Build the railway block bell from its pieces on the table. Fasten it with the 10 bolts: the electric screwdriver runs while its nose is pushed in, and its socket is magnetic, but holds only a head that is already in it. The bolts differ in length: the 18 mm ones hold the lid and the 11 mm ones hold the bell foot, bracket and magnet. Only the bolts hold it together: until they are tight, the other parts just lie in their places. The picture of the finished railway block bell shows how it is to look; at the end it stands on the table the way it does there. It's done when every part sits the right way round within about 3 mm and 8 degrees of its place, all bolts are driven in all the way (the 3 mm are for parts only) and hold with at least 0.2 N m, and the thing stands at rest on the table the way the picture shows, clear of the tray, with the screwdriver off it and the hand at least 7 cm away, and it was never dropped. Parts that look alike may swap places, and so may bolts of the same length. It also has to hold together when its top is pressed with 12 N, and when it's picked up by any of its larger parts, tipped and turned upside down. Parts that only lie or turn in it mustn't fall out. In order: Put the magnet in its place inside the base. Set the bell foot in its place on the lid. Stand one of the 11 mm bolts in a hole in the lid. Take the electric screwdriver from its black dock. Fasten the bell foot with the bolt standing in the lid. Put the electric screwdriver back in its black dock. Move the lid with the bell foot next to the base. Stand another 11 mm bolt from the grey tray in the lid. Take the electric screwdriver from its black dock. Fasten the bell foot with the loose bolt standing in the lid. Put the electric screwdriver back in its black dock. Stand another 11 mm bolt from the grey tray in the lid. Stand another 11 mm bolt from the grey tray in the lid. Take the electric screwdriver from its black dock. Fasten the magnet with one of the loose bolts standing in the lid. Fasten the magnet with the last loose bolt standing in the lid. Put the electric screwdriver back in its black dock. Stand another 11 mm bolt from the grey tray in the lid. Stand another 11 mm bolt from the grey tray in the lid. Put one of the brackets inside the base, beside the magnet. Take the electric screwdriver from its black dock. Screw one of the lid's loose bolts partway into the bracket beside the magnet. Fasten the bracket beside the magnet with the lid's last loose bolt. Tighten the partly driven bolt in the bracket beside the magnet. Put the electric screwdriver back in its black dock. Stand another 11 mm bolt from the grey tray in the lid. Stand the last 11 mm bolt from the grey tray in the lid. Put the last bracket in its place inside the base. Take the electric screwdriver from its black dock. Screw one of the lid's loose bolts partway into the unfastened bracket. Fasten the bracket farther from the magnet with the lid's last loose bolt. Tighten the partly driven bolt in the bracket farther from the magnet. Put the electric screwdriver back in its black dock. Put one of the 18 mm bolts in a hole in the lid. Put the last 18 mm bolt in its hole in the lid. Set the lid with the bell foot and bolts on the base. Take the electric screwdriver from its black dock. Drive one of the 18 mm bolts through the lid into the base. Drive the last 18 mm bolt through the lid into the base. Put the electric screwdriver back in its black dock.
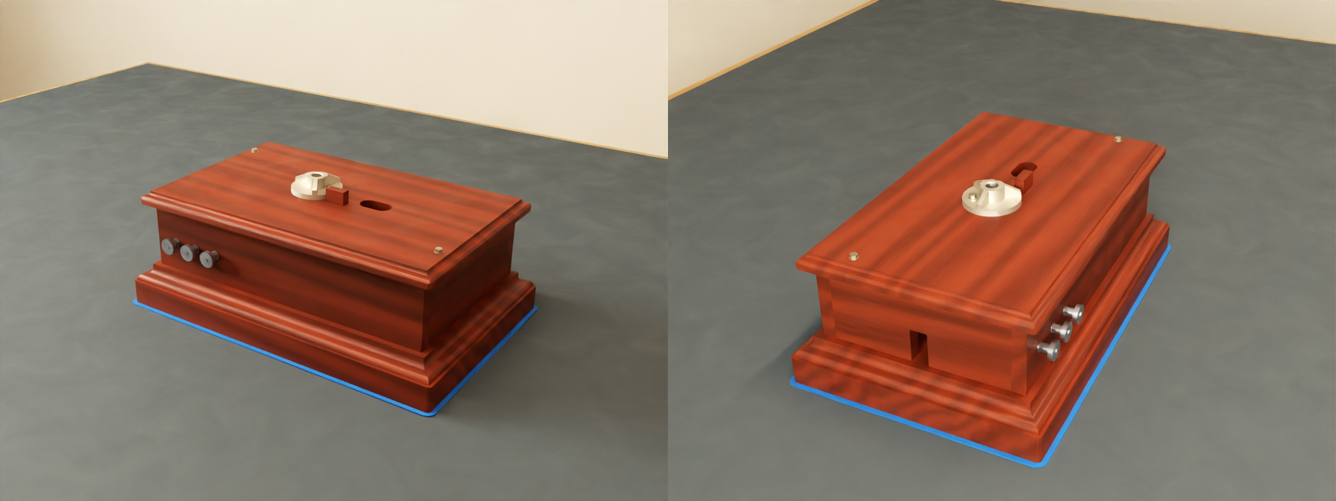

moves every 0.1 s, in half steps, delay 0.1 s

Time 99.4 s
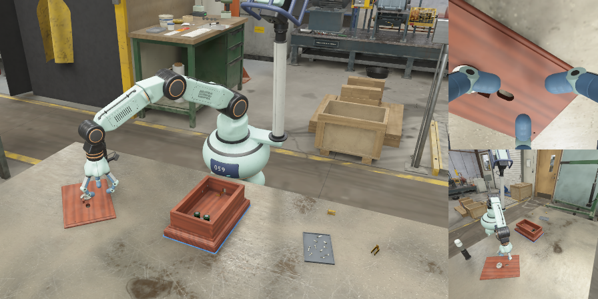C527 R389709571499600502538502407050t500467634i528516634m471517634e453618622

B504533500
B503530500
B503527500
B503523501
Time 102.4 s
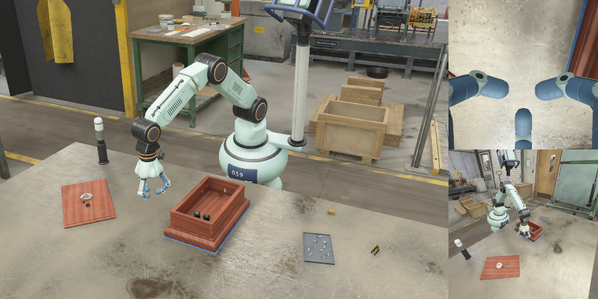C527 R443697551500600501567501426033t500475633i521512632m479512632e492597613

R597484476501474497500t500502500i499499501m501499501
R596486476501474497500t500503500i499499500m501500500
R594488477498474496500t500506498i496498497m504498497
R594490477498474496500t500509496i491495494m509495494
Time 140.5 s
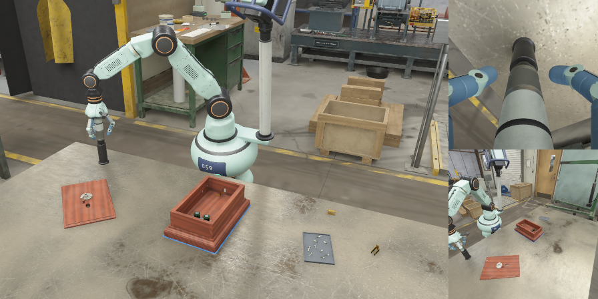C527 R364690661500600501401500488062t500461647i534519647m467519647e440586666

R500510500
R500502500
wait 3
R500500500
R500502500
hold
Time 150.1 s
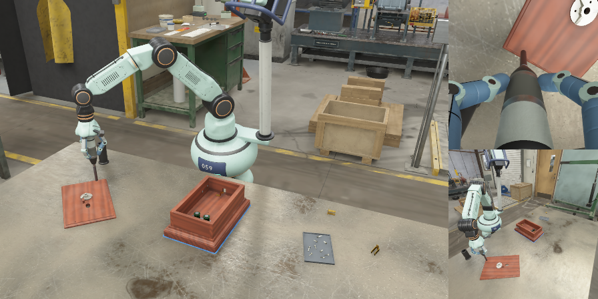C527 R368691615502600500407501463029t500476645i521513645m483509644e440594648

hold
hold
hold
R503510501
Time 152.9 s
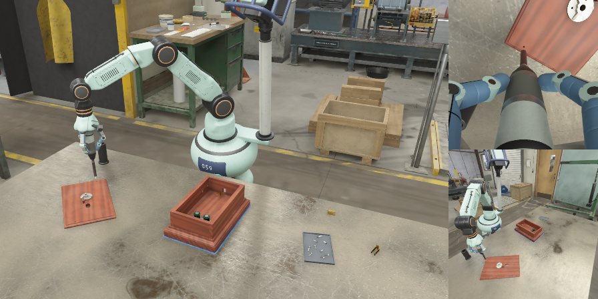C527 R367685616502600500407501463029t500476645i521513645m483509644e441592649

hold
hold
R500498500
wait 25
Rm518489489
hold
R501490497
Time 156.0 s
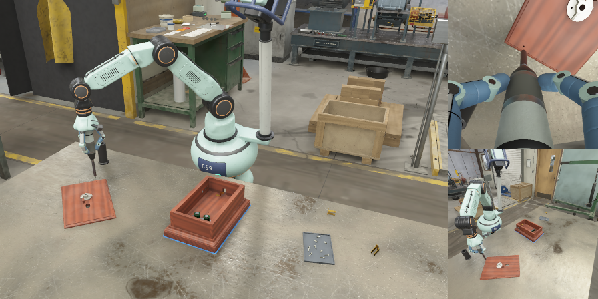C527 R367685616502600500407501463029t500476645i521513645m483509644e441592649

R501478493500498500500m519490489
R501472475500492500500
R500474446500488500500i478485487
R502480423500484500500
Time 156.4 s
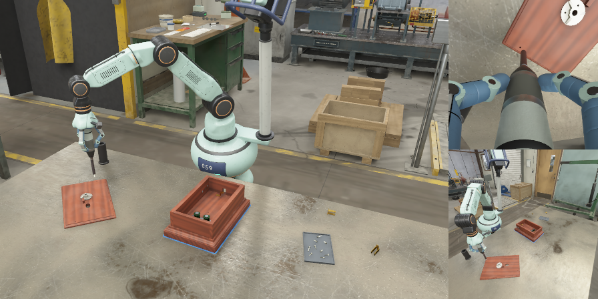C527 R367679607502600500410502457029t500476645i521513645m483509644e441593647

R502486410500482500500
R502490410500482500500
R499490413498482501500
R499494427498484501500
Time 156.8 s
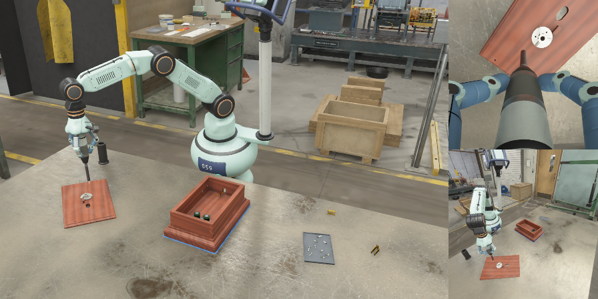C527 R367677590501600500416501446029t500476645i521513645m483509644e438603638

R498502443500488500500
R499512462500492500500
R499518480498494501500
R497514495
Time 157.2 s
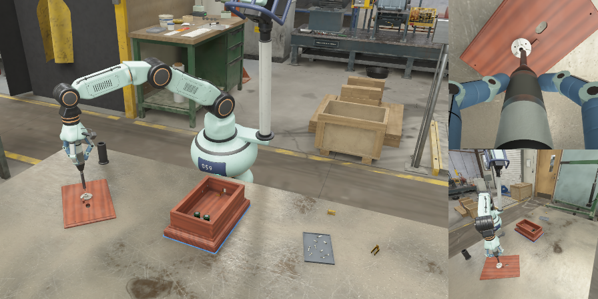C527 R367680581501600501420502440029t500476645i521513645m483509644e435610633

hold
hold
hold
hold
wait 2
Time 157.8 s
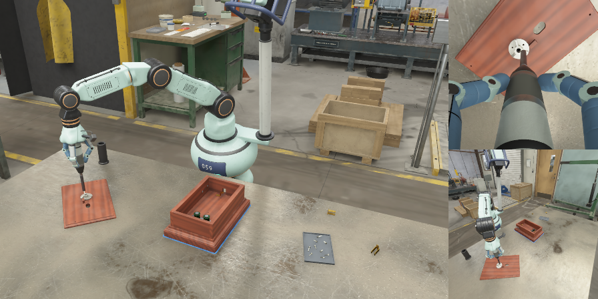C527 R367681581501600500420501440029t500476645i521513645m483509644e435610633

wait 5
R502500499m519489488
R504508498
R505514497
R507514496
R507512496
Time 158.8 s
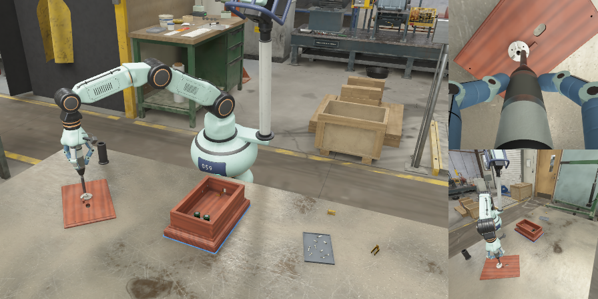C527 R368684580501600500420501440029t500476645i521513645m483509644e436610633

R504508500
R502506499
hold
hold
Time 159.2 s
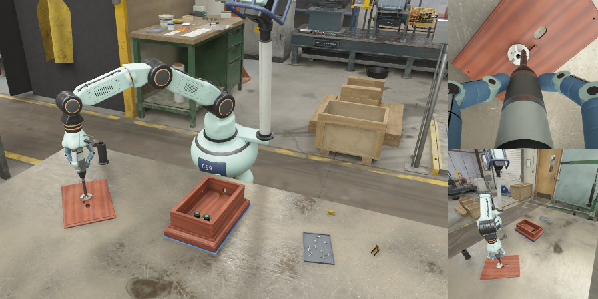C527 R368686580501600500420501440029t500476645i521513645m483509644e436610633

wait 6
R501498502
hold
R501500502
hold
R500502500
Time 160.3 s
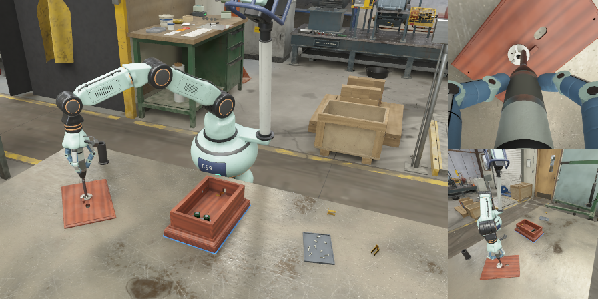C527 R368686580501600500420501440029t500476645i521513645m483509644e436610633

R500504500
R500504500
R500502500
hold
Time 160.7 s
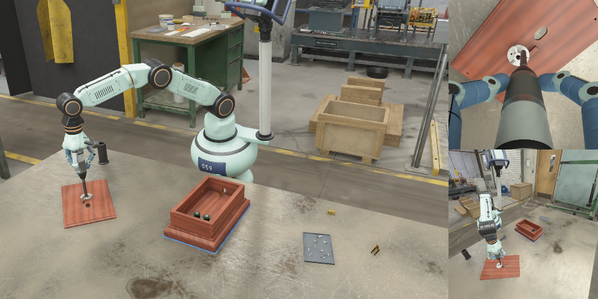C527 R368687580501600500420501440029t500476645i521513645m483509644e436611633

hold
R501498502
hold
R500498500
hold
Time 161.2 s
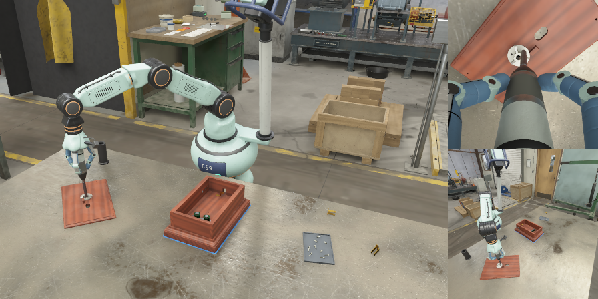C527 R368687580501600500420501440029t500476645i521513645m483509644e436610633

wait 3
R500504500
R500510500
R500512500
R501514502
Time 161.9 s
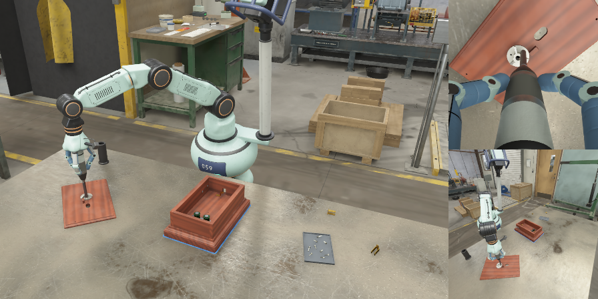C527 R368688580501600500420501440029t500476645i521513645m483509644e435611632

R500514500
R500512500
R500514500
Ri477486487
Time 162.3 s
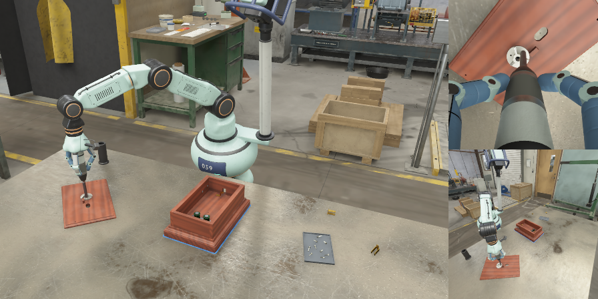C527 R368689580501600500420501440029t500476645i521513645m483509644e435611632

R500516500
hold
R500516500
hold
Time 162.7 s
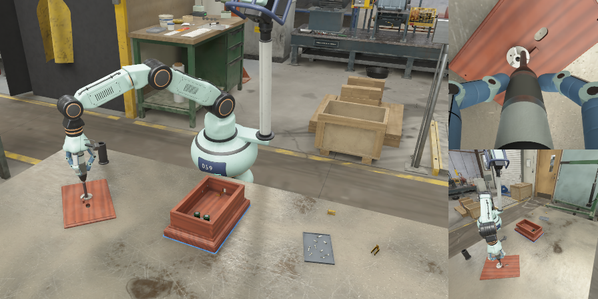C527 R368689580501600500420501440029t500476645i520513645m483509644e435611632

R500516500
R500518500
hold
hold
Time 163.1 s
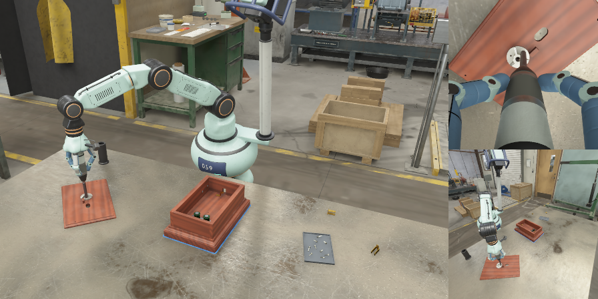C527 R368690580501600500420500440029t500476645i520513644m483509643e435611632

hold
hold
Rm519490489
hold
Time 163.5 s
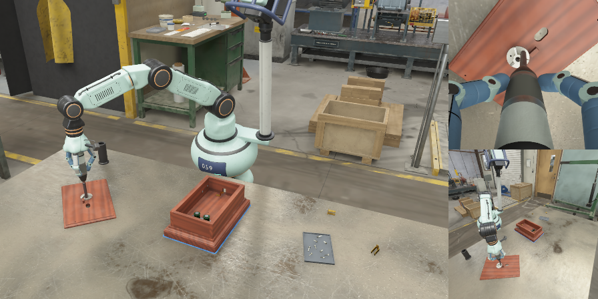C527 R368690580501600500420500440029t500476645i520513644m483509643e435611632

Ri478485487
R500518500
hold
hold
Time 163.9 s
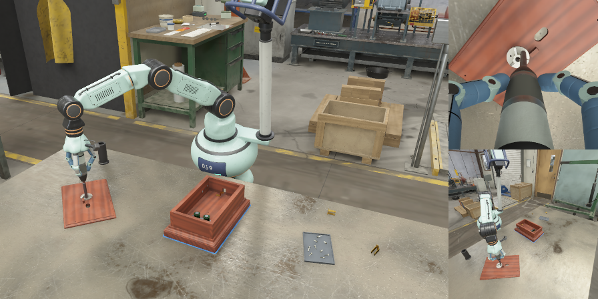C527 R368690580501600500420500440029t500476645i521513644m483509643e435611632

hold
hold
hold
R500518500
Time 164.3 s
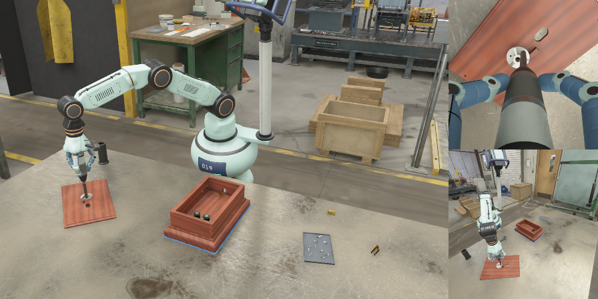C527 R368690580501600500420500440029t500476645i521513644m483509644e435611632

hold
hold
hold
hold
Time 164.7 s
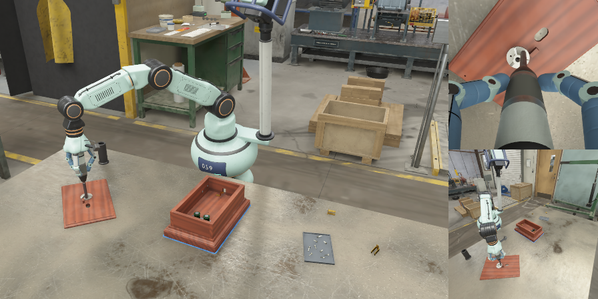C527 R368690580501600500420500440029t500476645i521513644m483509643e435611632

R500518500
hold
hold
hold
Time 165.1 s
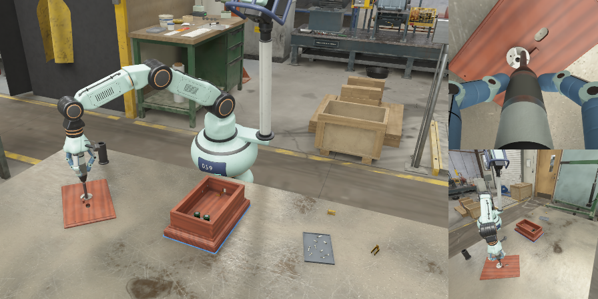C527 R368690580501600500420500440029t500476645i521513644m483509643e435611632

R500518500
hold
hold
Ri474490487m515486490
